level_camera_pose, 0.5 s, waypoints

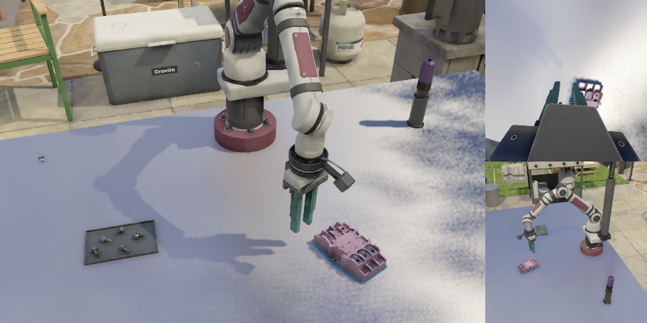R 108 670 703, -1 100 3, 77 -1 63, 24. Camera 744, -1 59 80, 100 1 0
R527667426499600503577499563024

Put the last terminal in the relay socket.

R477665434488599508566502575024
